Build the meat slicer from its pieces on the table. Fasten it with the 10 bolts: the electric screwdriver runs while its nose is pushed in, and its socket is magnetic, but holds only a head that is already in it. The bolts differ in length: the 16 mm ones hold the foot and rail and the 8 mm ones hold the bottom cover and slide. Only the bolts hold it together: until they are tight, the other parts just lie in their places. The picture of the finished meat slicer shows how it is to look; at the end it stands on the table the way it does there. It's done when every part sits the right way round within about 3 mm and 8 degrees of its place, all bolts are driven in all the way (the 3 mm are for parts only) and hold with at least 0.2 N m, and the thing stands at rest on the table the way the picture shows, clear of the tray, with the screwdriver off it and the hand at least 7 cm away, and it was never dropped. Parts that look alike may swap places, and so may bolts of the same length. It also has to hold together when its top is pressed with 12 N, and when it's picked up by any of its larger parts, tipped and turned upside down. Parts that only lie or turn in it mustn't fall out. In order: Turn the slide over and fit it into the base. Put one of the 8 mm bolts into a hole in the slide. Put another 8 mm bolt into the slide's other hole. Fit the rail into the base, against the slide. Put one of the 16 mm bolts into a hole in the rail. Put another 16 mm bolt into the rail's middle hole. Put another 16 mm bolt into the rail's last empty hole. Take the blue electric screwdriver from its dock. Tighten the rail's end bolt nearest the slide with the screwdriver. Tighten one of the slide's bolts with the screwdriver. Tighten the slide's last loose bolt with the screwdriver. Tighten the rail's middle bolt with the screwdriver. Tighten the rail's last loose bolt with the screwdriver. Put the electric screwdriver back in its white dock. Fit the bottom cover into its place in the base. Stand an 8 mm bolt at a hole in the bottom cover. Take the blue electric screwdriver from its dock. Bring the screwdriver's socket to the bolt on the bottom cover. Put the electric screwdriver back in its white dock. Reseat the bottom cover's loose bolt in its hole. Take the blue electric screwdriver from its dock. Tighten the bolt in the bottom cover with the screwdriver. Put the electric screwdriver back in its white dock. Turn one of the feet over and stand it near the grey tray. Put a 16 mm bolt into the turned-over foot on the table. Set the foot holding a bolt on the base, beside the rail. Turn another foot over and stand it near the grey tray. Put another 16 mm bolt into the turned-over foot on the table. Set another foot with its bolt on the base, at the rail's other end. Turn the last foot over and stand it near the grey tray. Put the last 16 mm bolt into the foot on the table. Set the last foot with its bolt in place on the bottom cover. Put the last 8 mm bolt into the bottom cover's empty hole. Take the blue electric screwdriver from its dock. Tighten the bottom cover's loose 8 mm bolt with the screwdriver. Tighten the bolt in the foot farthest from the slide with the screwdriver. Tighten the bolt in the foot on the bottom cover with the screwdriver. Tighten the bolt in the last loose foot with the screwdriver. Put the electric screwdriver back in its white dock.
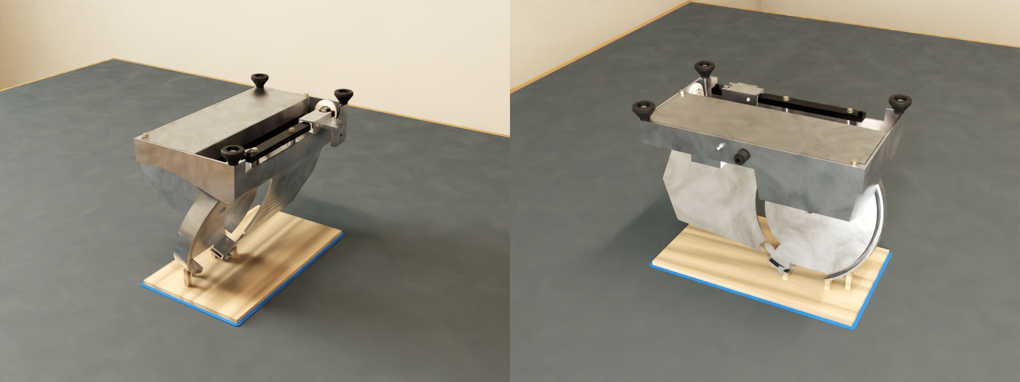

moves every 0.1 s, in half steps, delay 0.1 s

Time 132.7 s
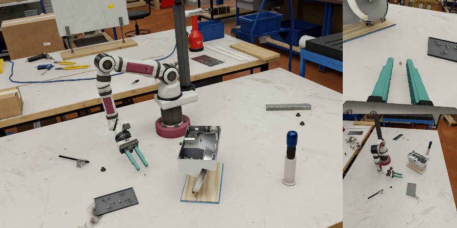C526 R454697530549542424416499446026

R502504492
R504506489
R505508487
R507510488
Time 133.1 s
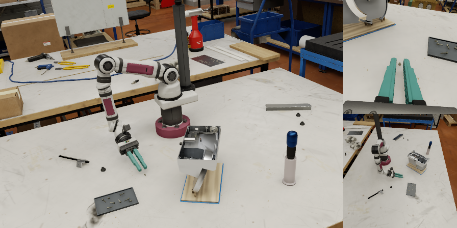C526 R454698528549542424416499446013

R506512489
R505512491
R503510495
R501508498
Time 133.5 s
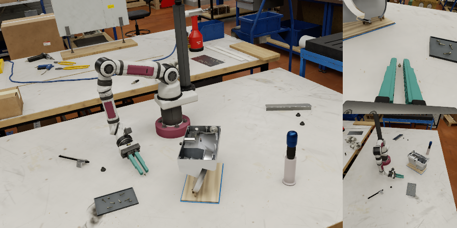C526 R456701525549542424416500446013

R500506500
hold
hold
R500500500500500500487
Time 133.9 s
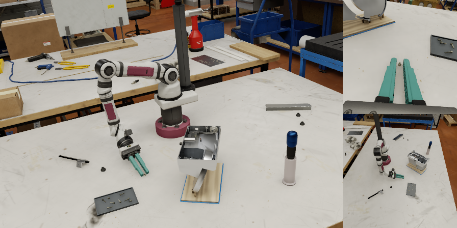C526 R456702525549542424416499446013

hold
hold
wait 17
R500498500
R500494500
